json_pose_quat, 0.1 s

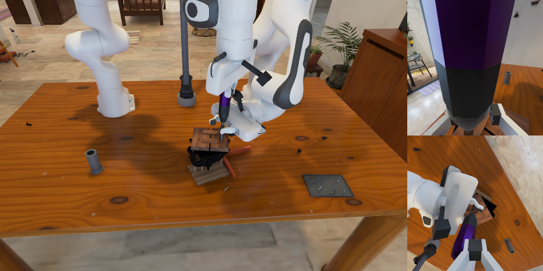R 520 123 341, 0 0 -100, 79 -62 0, 0. L 502 99 208, 47 -88 2, -88 -47 -2, 40. Camera 1118 3 669, -78 6 -63, 7 100 1
{"right": {"position": [0.520, 0.123, 0.341], "rotation": [0.001, -0.899, -0.439, 0.001], "gripper": 0.000}, "left": {"position": [0.502, 0.099, 0.208], "rotation": [0.362, 0.595, -0.368, 0.617], "gripper": 0.040}}

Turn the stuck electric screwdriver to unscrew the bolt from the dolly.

{"left": {"position": [0.502, 0.101, 0.208], "rotation": [0.362, 0.596, -0.367, 0.616]}}
